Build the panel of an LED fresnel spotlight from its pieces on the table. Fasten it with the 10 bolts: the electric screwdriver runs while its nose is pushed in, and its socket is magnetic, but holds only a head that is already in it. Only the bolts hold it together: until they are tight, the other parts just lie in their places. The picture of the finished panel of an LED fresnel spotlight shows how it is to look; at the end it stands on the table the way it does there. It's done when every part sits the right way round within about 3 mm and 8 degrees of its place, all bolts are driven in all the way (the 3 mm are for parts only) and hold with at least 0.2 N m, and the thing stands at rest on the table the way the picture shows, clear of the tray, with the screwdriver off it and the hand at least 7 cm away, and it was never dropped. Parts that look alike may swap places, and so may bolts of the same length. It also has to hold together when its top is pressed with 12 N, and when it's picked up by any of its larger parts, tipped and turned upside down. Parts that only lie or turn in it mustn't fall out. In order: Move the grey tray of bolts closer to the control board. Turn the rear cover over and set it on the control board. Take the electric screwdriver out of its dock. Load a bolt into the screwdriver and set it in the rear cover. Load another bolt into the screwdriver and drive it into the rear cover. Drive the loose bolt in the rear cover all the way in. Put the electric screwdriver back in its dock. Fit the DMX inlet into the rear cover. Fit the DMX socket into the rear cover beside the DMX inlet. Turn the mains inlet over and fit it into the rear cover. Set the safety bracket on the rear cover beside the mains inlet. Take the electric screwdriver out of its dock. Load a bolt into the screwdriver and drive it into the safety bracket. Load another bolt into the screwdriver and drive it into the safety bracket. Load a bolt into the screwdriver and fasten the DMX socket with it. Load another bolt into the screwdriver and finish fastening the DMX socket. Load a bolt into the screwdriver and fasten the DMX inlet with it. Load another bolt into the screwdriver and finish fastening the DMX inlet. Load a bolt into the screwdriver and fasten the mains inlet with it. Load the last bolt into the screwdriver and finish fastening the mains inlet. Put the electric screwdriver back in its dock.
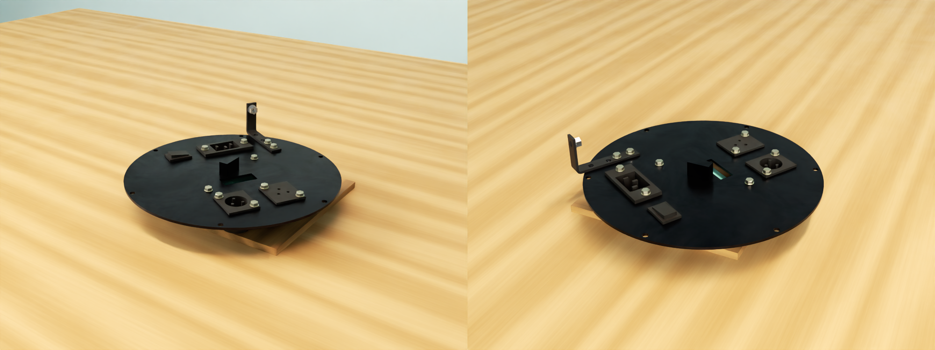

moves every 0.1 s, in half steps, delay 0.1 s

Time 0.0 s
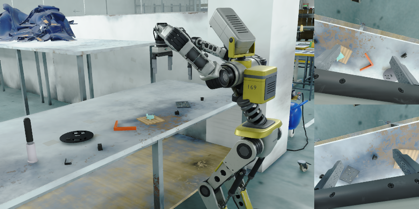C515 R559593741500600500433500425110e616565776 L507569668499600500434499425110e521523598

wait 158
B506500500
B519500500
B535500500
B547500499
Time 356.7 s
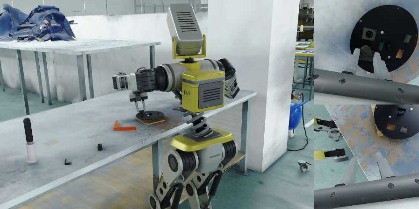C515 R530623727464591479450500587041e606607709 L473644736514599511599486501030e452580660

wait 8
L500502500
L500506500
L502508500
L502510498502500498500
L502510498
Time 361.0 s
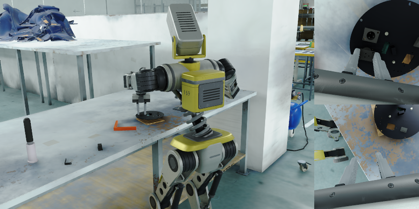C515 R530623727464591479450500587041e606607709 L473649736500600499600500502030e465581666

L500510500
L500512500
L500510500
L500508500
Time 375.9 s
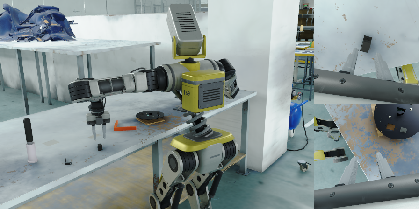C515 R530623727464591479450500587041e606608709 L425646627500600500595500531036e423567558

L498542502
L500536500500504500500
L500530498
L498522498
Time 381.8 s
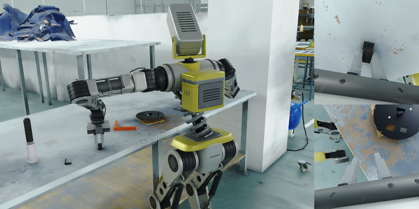C515 R529623727462590478453502588034e607607709 L424656627500600501596500527019e421569562

R459498487469538510500 L505468513503496494500
R448496484456550511500 L515462528508492487500
R440494483446556512500 L525458545511488477500
R436494480440554511500 L537460565516482466500
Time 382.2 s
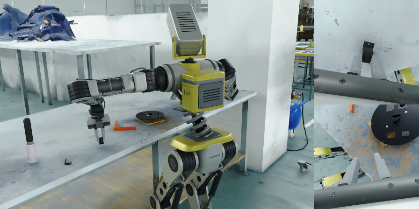C515 R518623724445577468486530594034e603612707 L427647633510599506594489532019e421568562

R436492480437552509500 L547464582519478456500
R438492481431550506500 L552466591518476452500
R438494483429544506500 L549466594518476450500
R438494483427538503500 L549464596517478446500e482506552
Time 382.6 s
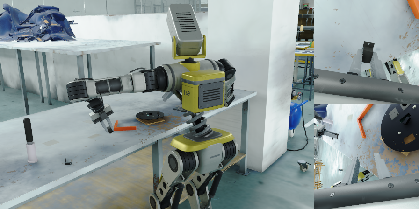C515 R506621720429558459513568572034e598617704 L436641649537591521580458542019e418569568

R440492483423536501500e461534471 L551462595515478445500
R440494483421530501500 L549462592513478445500e485514559
R440494483421524501500 L548464590511482443500
R442492483422518499500 L545460592509484443500
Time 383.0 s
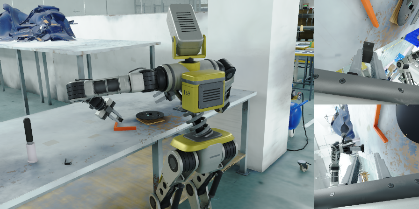C515 R490619716417526451524596511034e587626696 L448631672568562539544423547019e414573583

R444494481426514497500 L548462590507486440500
R446494479438508499500 L548460590507488440500
R448494480452504498500 L546460588505490442500
R454496482470502498500 L539464577504492446500
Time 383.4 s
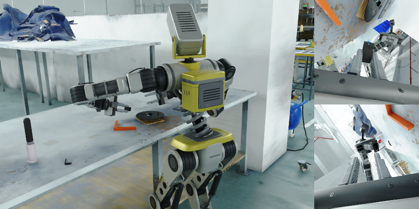C515 R480618712414505450525591466034e580629692 L457624690583530546507411545019e414580595

R464498484486502500500e469506488 L535468565503494454500
R475500487494500499500 L524478549502496466500e513530546
R485500490 L516486532503498478500
R493500495 L510492517501500488500
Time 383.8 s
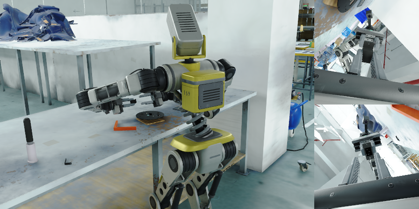C515 R473618709414500450526586456034e574630689 L464618703587503550478413543019e417589608

hold
hold
R500500500 L498500500
hold
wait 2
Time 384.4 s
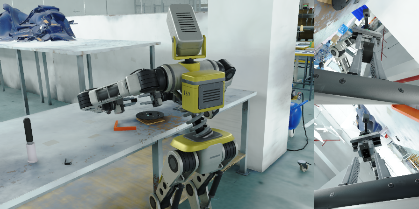C515 R472618708413500450526586457034e573630689 L465618704587500550475413543019e418590610

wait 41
R498500500
R494500497
R489498493500502502500
R481498490
R477500487
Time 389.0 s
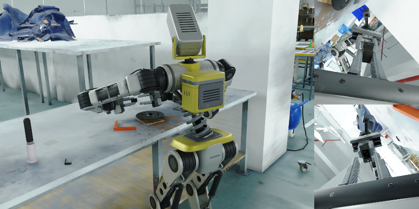C515 R471618708413500450525587456034e573630689 L465618704587500550475413543019e418590610

R479500489
R483500490
R487500492
R491500495
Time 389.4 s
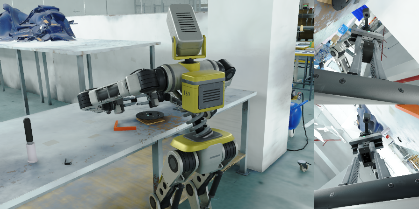C515 R466618705413500451524587456034e569630688 L465617704587500550475413543019e418590610

R494498497
R496498498
hold
hold
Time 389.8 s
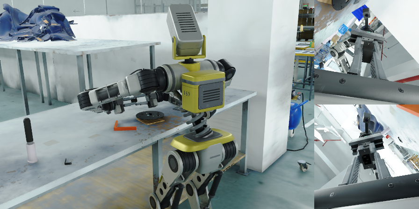C515 R465618704413500451524587456034e569630688 L465618704587500550475413543019e418590610

R500500500500500500466
hold
hold
hold
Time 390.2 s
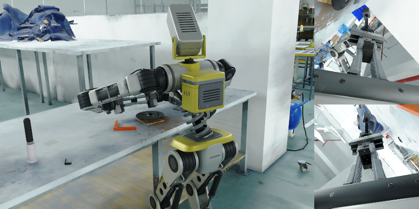C515 R465618704413500451525587456021e569630688 L465617704587500550475413543019e418590610

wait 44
L500500500500500500518
hold
hold
hold
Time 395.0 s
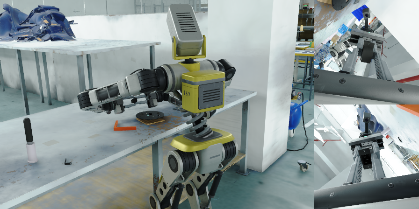C515 R465617704413500451524587456021e569630688 L465618704587500550475413543037e418590610

hold
R504502502502500500500 L496500498
R509502507506500501500 L489502493
R517504512518500500500 L478502485500500502500
R520508516532500500500 L468502478500500504521
R522512521552496500500 L462504465501500510500
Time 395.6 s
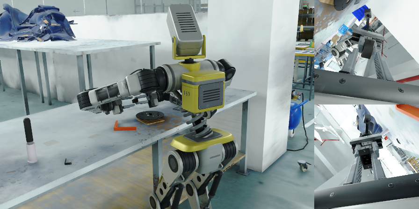C515 R467618706413503451524589462021e570630689 L462618702587500550476413543037e417590608

R523516523568492500500e517480530 L456510448500500518500
R521520523578486501500 L451516434499502526500
R519522522583482500500 L449520423500504534500
R521522525581476500500 L447520417499504540500
